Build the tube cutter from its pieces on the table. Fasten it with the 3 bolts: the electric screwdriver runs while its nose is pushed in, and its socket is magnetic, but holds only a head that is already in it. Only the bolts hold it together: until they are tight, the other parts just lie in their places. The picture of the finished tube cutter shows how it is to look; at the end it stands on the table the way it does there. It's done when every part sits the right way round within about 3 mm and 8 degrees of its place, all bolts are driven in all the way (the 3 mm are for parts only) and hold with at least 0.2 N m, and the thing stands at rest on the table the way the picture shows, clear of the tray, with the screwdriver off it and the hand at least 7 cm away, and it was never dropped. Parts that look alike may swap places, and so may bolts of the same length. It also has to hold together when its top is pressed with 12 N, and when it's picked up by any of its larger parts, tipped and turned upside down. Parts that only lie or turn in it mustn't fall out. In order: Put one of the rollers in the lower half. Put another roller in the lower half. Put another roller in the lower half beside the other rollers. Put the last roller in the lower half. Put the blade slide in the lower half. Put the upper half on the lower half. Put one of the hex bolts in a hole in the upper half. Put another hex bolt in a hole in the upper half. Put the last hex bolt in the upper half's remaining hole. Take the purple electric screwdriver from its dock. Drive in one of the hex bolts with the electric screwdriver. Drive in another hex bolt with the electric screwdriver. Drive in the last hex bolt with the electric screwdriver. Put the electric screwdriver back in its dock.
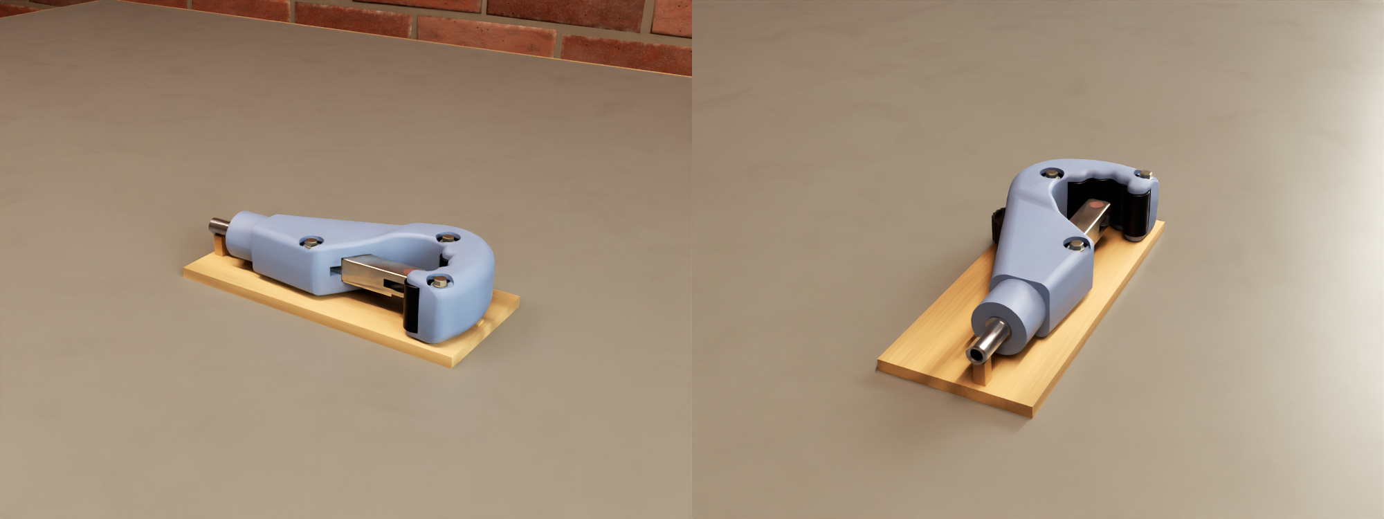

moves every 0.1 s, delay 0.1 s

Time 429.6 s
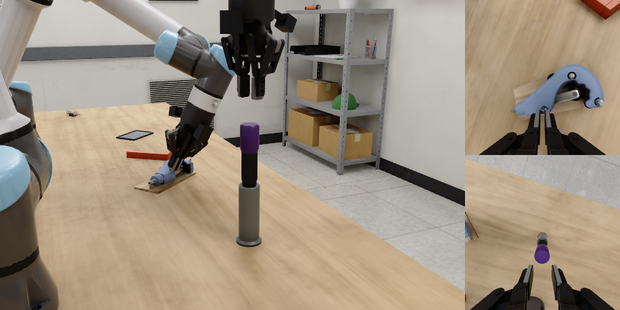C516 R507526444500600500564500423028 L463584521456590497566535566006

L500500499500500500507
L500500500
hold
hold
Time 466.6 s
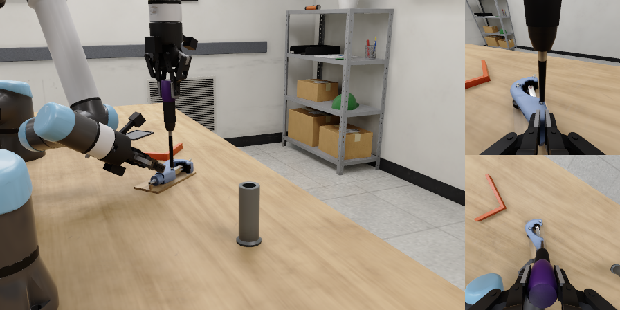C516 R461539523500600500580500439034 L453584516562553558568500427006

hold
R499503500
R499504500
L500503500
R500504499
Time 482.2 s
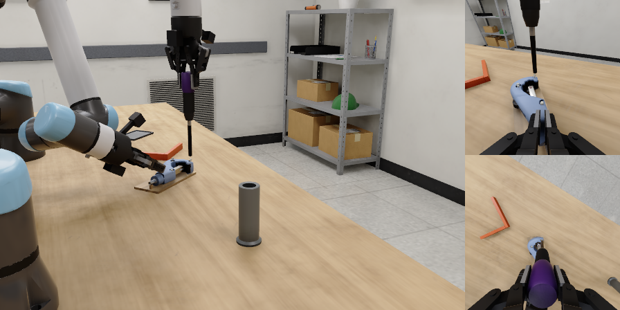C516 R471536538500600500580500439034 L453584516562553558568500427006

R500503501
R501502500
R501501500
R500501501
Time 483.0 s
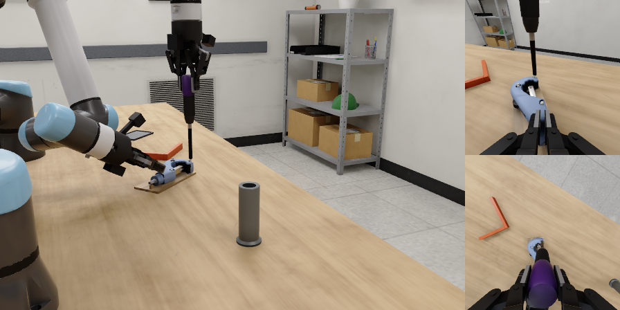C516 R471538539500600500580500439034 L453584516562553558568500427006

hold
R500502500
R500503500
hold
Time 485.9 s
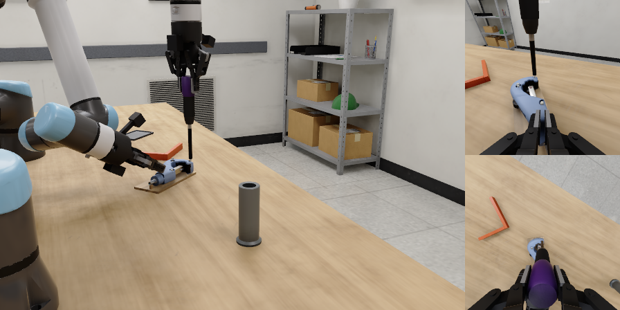C516 R471539539500600500580500439034 L453584516562553558568500427006

hold
R500504500
hold
R500505500
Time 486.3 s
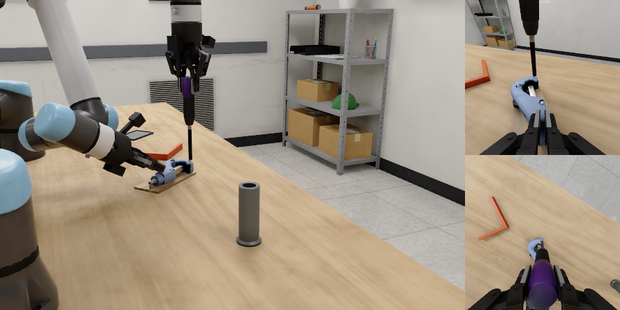C516 R471539539500600500580500439034 L453584516562553558568500427006

hold
hold
hold
R500505499
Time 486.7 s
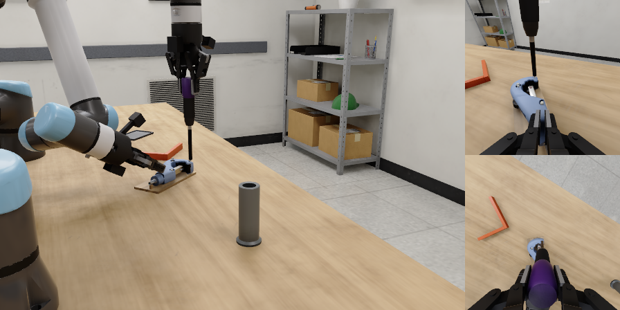C516 R471540539500600500580500439034 L453584516562553558568500427006

hold
hold
hold
R500505500
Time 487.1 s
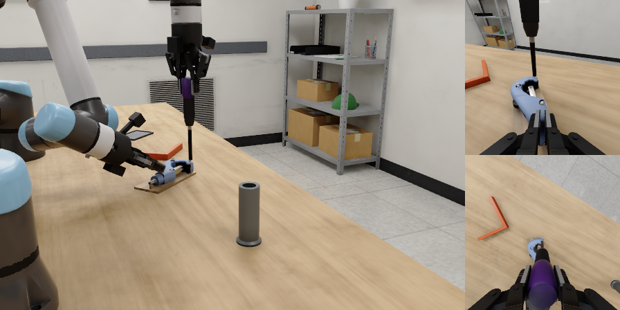C516 R471540539500600500580500439034 L453584516562553558568500427006

hold
hold
R499505500
hold
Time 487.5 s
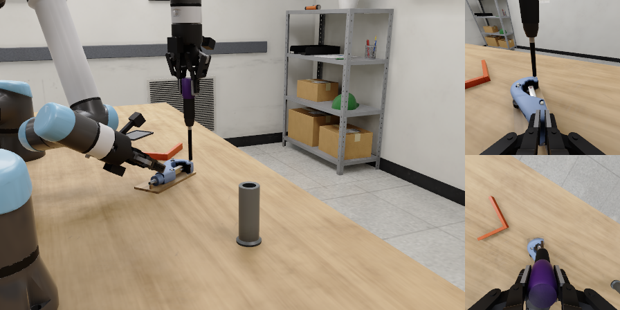C516 R471540539500600500580500439034 L453584516562553558568500427006

hold
hold
R500505499
hold
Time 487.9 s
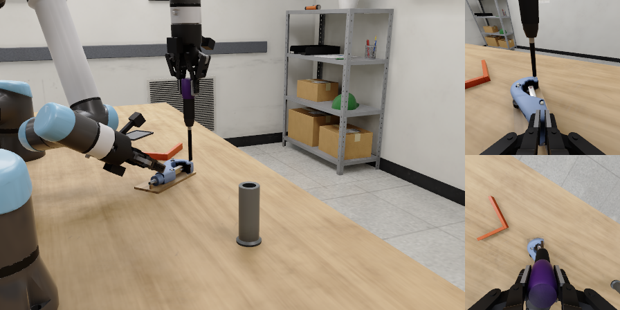C516 R471540539500600500580500439034 L453584516562553558568500427006

hold
hold
hold
R500505500
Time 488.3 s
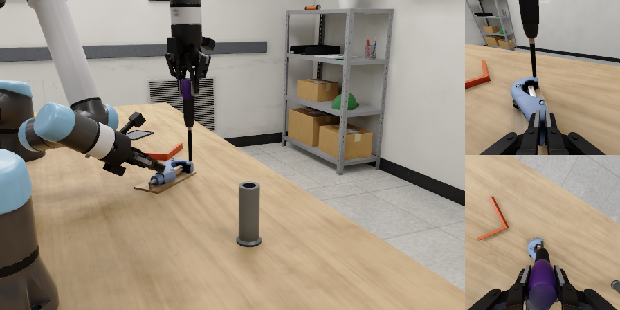C516 R471540539500600500580500439034 L453584516562553558568500427006

hold
hold
hold
hold
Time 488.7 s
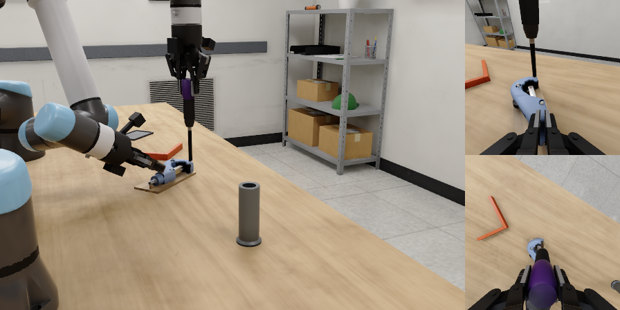C516 R471541539500600500580500439034 L453584516562553558568500427006

hold
R500505500
hold
hold
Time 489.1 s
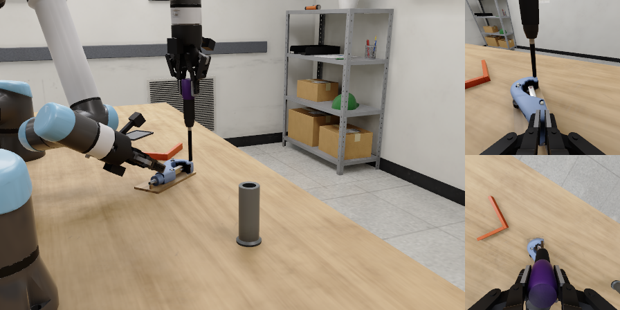C516 R471541539500600500580500439034 L453584516562553558568500427006

hold
R500505499
hold
hold
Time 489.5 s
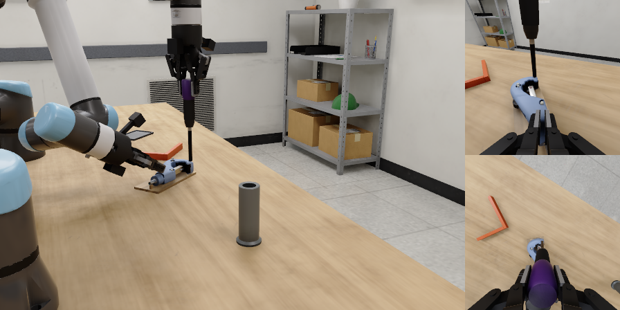C516 R471541539500600500580500439034 L453584516562553558568500427006

hold
hold
R500505500
hold
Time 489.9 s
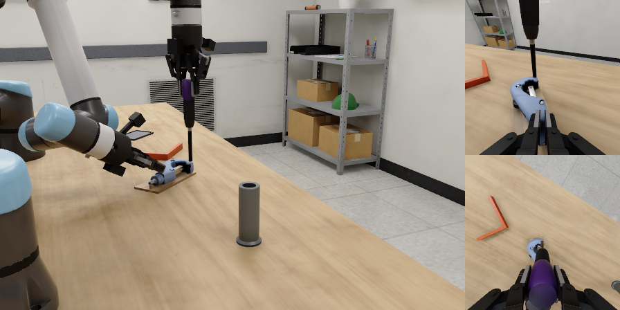C516 R471541539500600500580500439034 L453584516562553558568500427006

hold
hold
R499505499
hold
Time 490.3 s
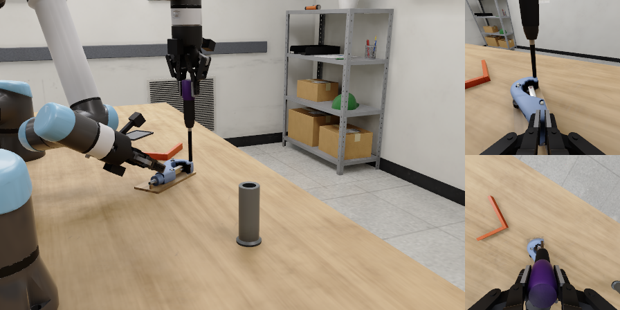C516 R471541539500600500580500439034 L453584516562553558568500427006

R500505500
R500505500
L500502501
hold
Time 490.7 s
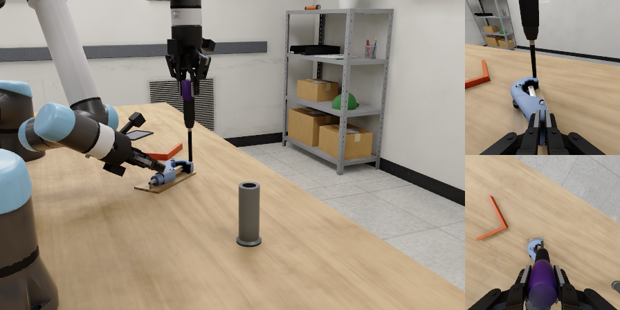C516 R471541539500600500580500439034 L453584516562553558568500427006

hold
hold
R500505499 L500503500
hold
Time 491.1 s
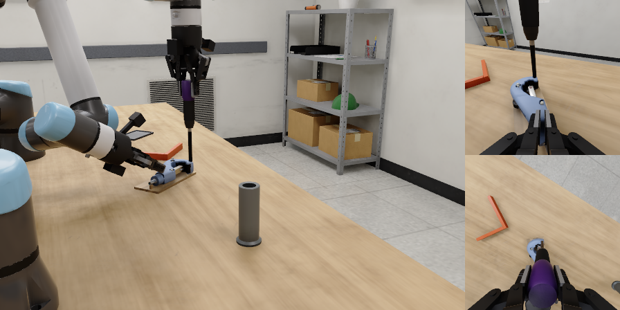C516 R471541539500600500580500439034 L453584516562553558568500426006

hold
hold
R500505500
hold
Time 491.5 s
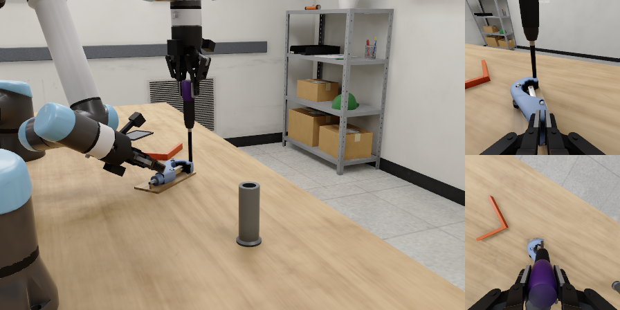C516 R471541539500600500580500439034 L453584516562553558568500427006

hold
hold
hold
hold
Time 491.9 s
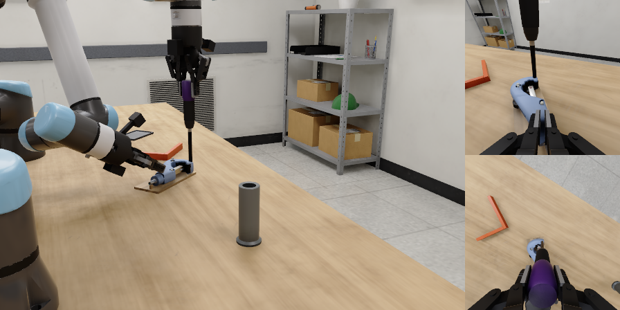C516 R471541539500600500580500439034 L453584516562553558568500427006

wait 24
R499502500
R499499500
R499496500
R500494500
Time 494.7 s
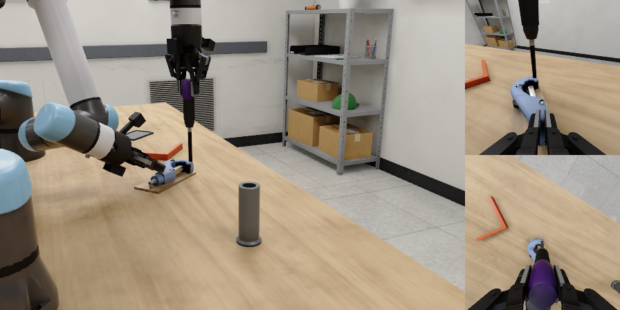C516 R471541539501600500580500439034 L453584516562553558568500427006

R500490500
R500488500 L500502501
R497490500
R493493501
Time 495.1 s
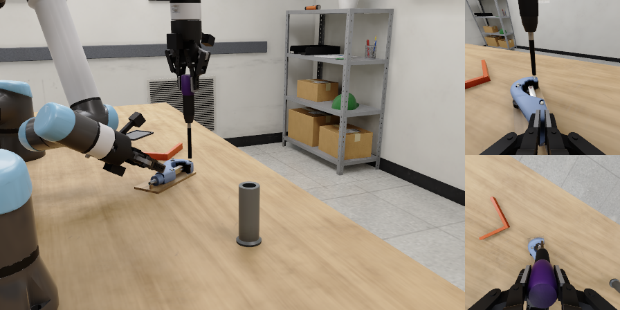C516 R471537539500600500580500439034 L453584516562553558568500427006

R485496502
R477500502 L500503500
R476501501
R481500501
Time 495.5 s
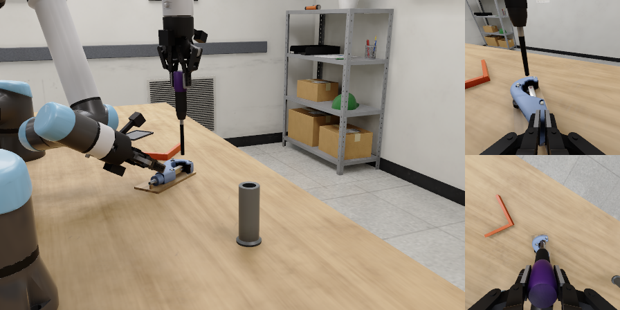C516 R464536540500600500580500439034 L453584516562553558568500427006

R490500500
R496500500
R499499500
hold
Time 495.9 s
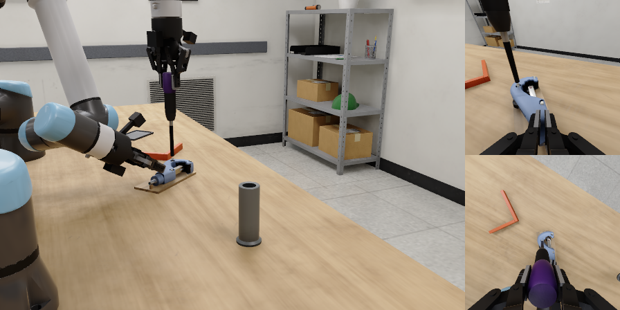C516 R459536540500600500580500439034 L453584516562553558568500427006

L500502500
hold
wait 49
R500501500
R500502500
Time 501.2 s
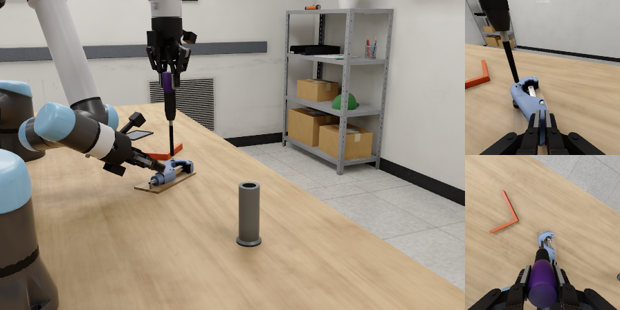C516 R459536540500600500580500439034 L453584516562553558568500427006

R500502500
R501501500
R501501500
R500501500
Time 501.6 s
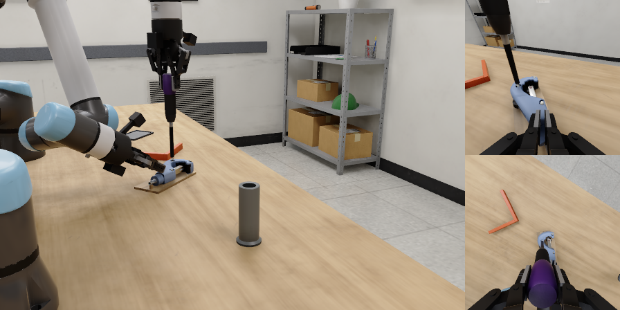C516 R459538540500600500580500439034 L453584516562553558568500427006

R500501500
R500501500
hold
R500501500
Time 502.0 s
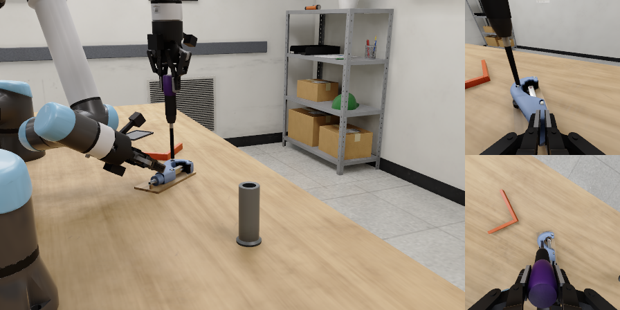C516 R459538540500600500580500439034 L453584516562553558568500427006

R500502501
hold
R500503500
hold
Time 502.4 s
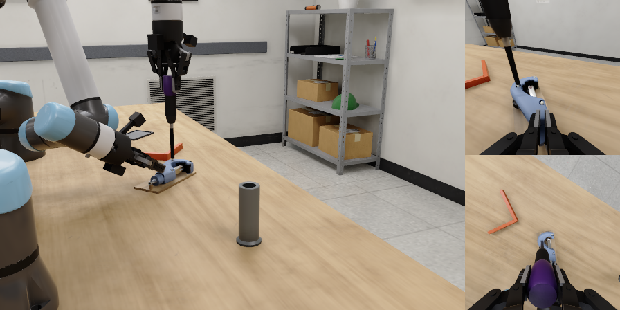C516 R459538540500600500580500439034 L453584516562553558568500427006

R500503500
hold
hold
hold
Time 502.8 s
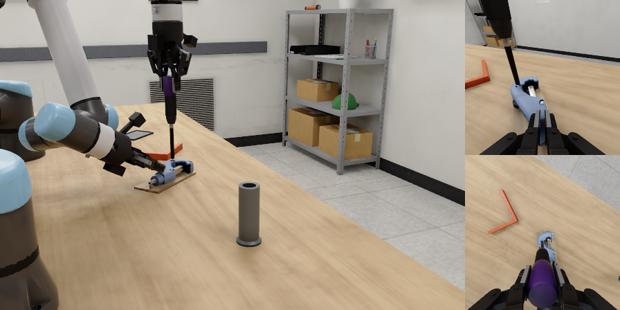C516 R459539540500600500580500439034 L453584516562553558568500427006

hold
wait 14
R499503500
R499504500
R500504500
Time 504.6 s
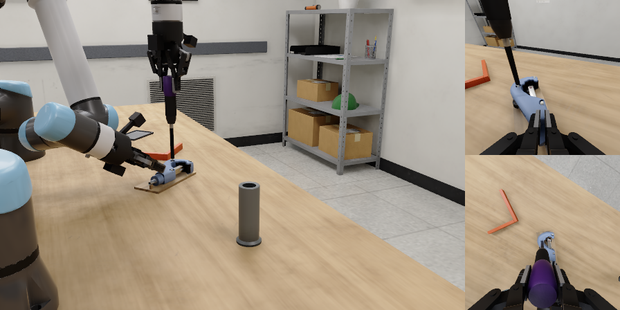C516 R459539540500600500580500439034 L453584516562553558568500427006

hold
R500503500
R500504500 L500503500
R500505500
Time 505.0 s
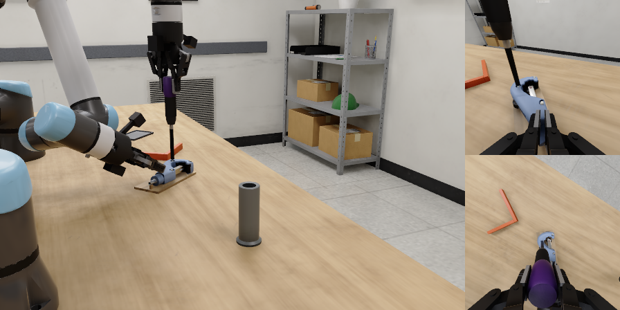C516 R459539540500600500580500439034 L453584516562553558568500427006

hold
hold
L500502500
R500505500
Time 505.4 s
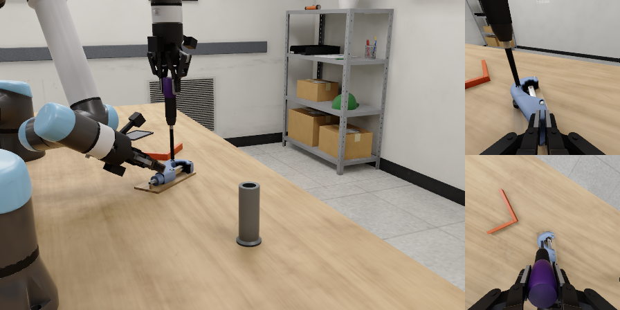C516 R459540540500600500580500439034 L453584516562553558568500427006

hold
hold
L500503500
hold
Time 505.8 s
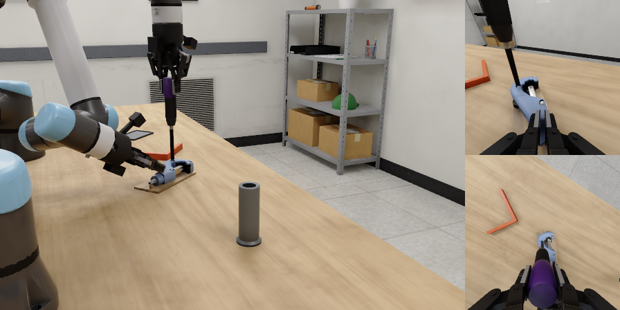C516 R459540540500600500580500439034 L453584516562553558568500427006

R500505500
hold
hold
hold
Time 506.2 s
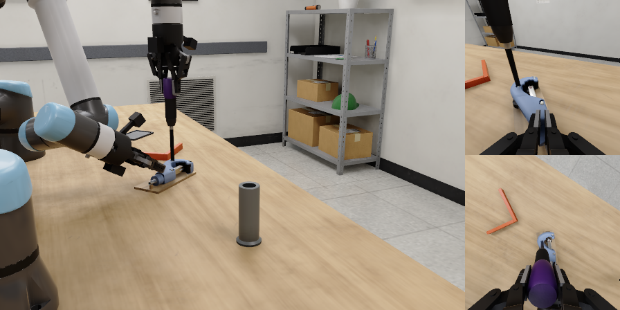C516 R459540540500600500580500439034 L453584516562553558568500427006

hold
R500505500
hold
hold
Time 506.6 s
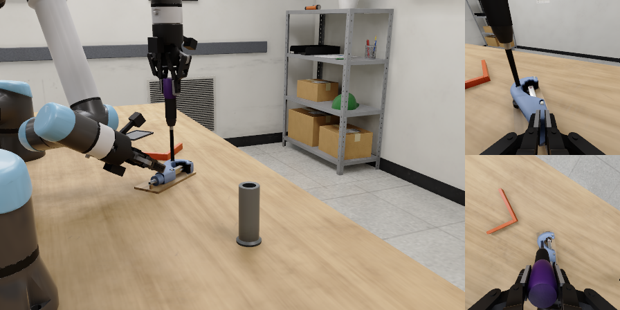C516 R459540540500600500580500439034 L453584516562553558568500427006

hold
R500505499
L500502500
hold
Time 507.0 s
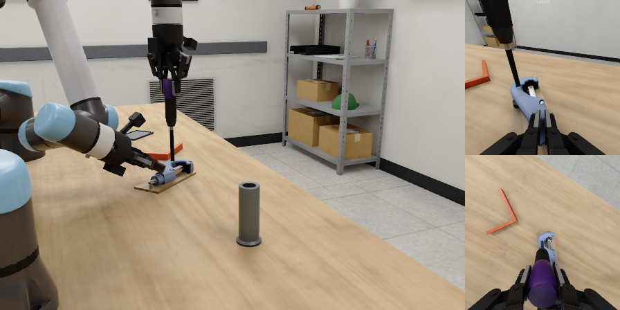C516 R459540540500600500580500439034 L453584516562553558568500427006

hold
hold
R500505500 L500503500
hold
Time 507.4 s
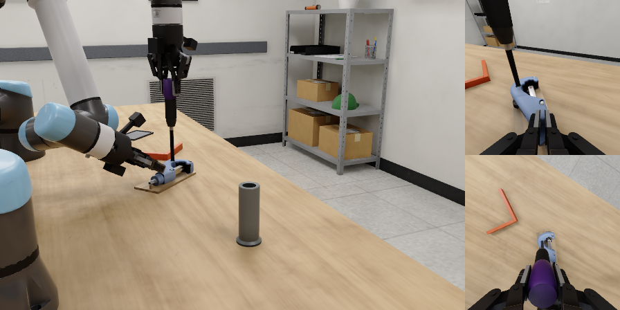C516 R459540540500600500580500439034 L453584516562553558568500427006

hold
hold
hold
R499505500
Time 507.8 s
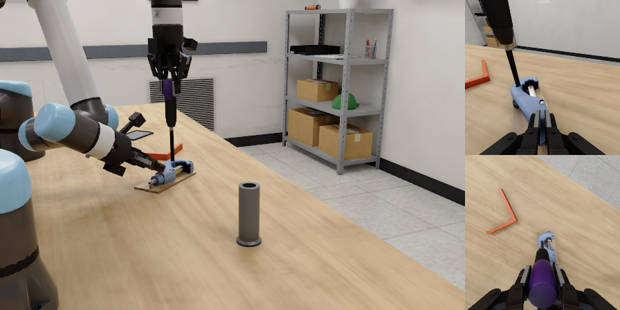C516 R459541540500600500580500439034 L453584516562553558568500427006

hold
hold
hold
R500505500 L500502500
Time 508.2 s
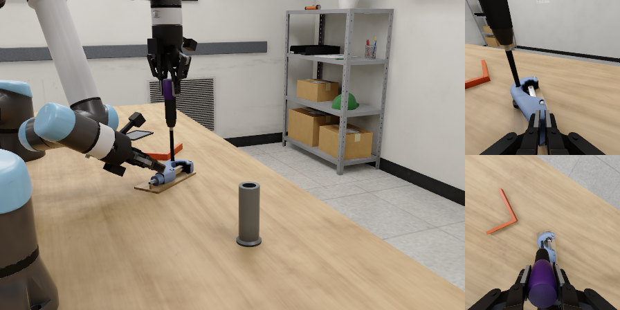C516 R459541540500600500580500439034 L453584516562553558568500427006

hold
hold
hold
R500505499
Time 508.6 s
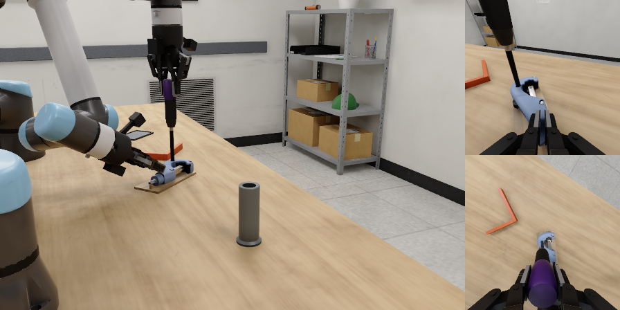C516 R459541540500600500580500439034 L453584516562553558568500427006

L500503500
R500505500
hold
hold
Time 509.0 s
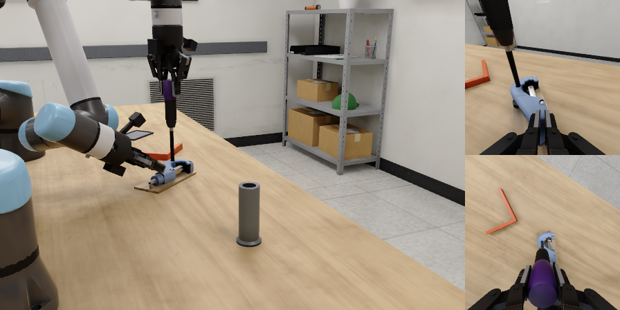C516 R459541540500600500580500439034 L453584516562553558568500427006

L500502500
hold
hold
R500505500
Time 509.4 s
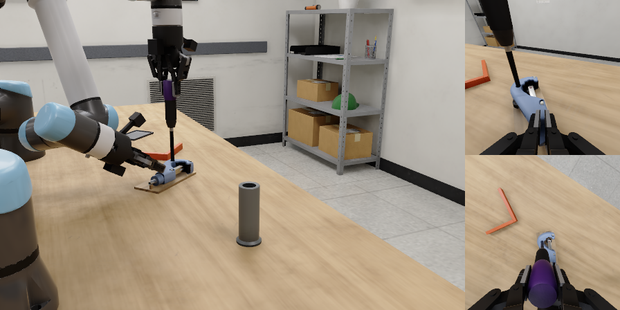C516 R459541540500600500580500439034 L453584516562553558568500427006

L500503500
hold
hold
hold
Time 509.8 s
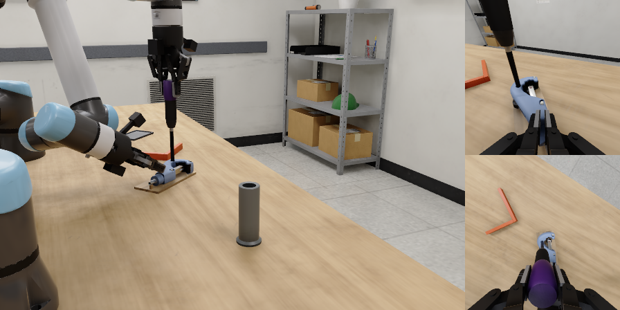C516 R459541540500600500580500439034 L453584516562553558568500427006

R500505499
hold
R500505500
hold
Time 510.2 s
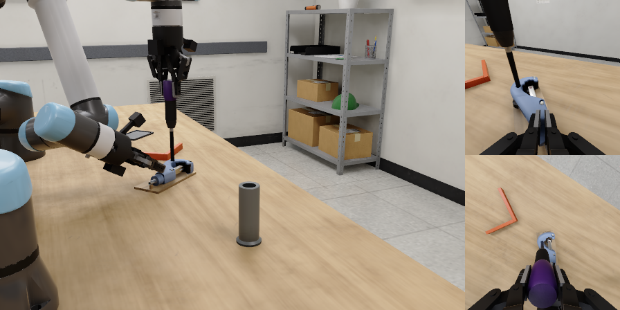C516 R459541540500600500580500440034 L453584516562553558568500427006

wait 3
L500502501
hold
hold
L500503500
hold
hold
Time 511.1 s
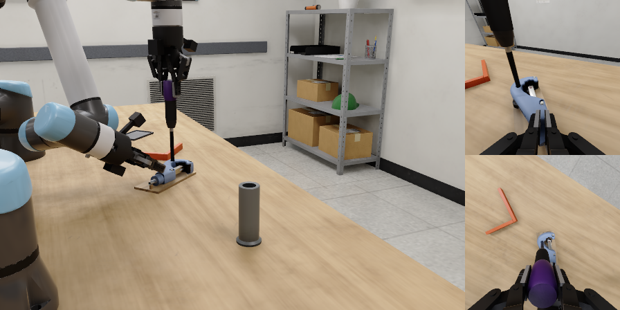C516 R459541540500600500580500439034 L453584516562553558568500427006

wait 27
R500500499
R500495499
R500490500
R500484500
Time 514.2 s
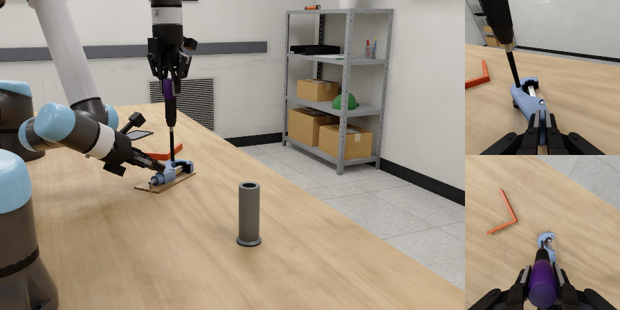C516 R459540540500600500580500439034 L453584516562553558568500427006

R500479500
R501480499
R502481497
R503480495
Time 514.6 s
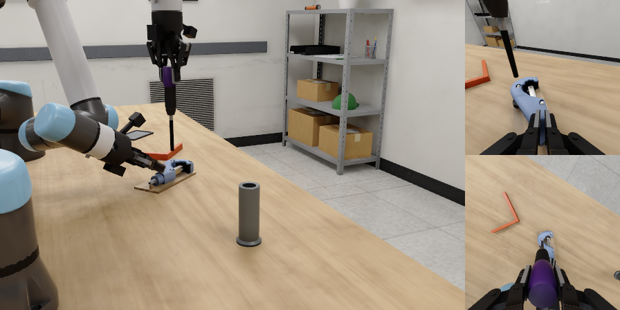C516 R459532540500600500580500439034 L453584516562553558568500427006

R504480493 L500499501
R505482492 L500495501
R505483491 L498487505
R505483490 L495481511
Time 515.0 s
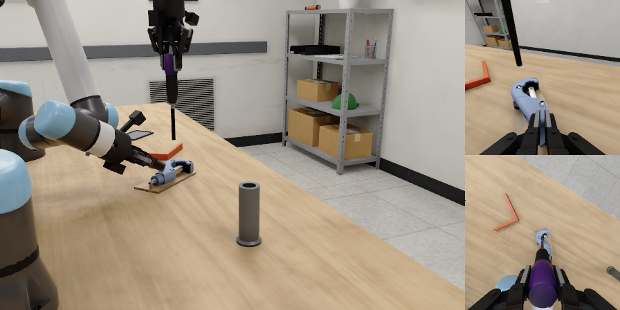C516 R461524536500600500580500439034 L453582517562553558568500426006

R506484488 L491478520
R506484487 L486478530
R507486484 L484480535
R510485480 L484481537500499500540
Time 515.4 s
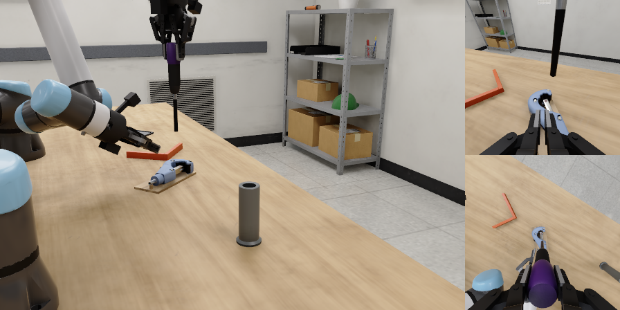C516 R464517531500600500580500439034 L448573527563553557567500426006

R515483472 L484483537500499500540
R518482464 L484484535501499500540
R521484458 L487485532501499500511
R523488455 L490488528
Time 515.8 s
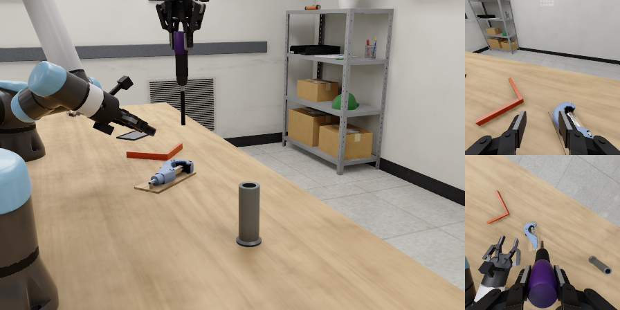C516 R471510517500600501580500439034 L441565542563553557567500426050

R524491454 L494493520
R525492452 L497496512
R524493452 L498498506
R523493453
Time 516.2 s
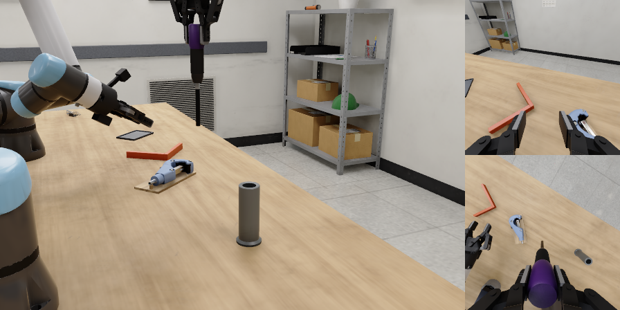C516 R481507496500600501580501439034 L439563550562553557568500426050

R523495452
R523498451
R523501452
R524504452
